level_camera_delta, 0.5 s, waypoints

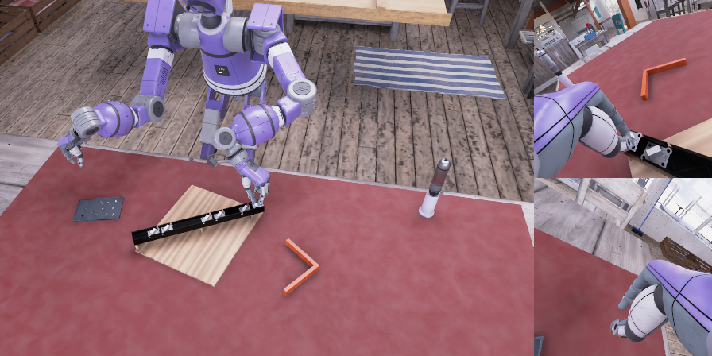R -649 987 1089, 0 100 0, -90 0 44, 9, tips 15 30 124, 15 64 125, 6 44 74, -10 40 66. L -35 1006 928, 6 98 -19, -91 13 40, 0, tips 16 -37 124, 16 -55 125, 6 -45 65, -10 -42 57. Base. Camera 1082, 0 70 72, 100 1 0

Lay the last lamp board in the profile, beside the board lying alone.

R500500500500500500499t500500500i500499500m500499500r500500500 L500504500514500505501t502492498i501507498m500501500r500500500 B500500500
